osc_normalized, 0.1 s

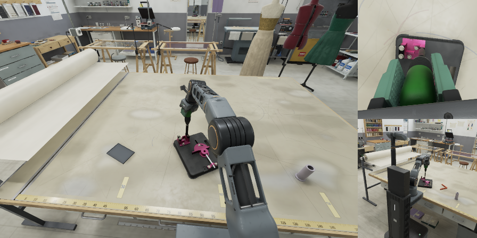R 677 189 1009, 24 23 -94, 68 -73 0, 36. Base. Camera 24 174 1502, 76 7 -64, 9 -100 0

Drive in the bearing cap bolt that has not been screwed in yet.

[0.000, 0.003, -0.005, 0.000, 0.000, 0.000, 0.42, 0.000, 0.000, 0.000]
